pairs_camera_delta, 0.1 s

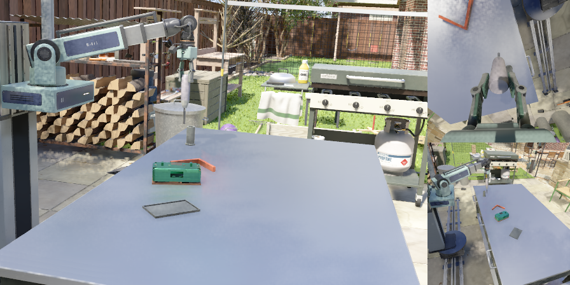R -118 -273 2186, -5 98 20, -82 -15 55, 37. Base. Camera 555, 5 -97 -23

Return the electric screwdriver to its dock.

position x=+14 y=-15 z=+65 rotation rx=+1.4 ry=+0.2 rz=-0.3 grip=-10
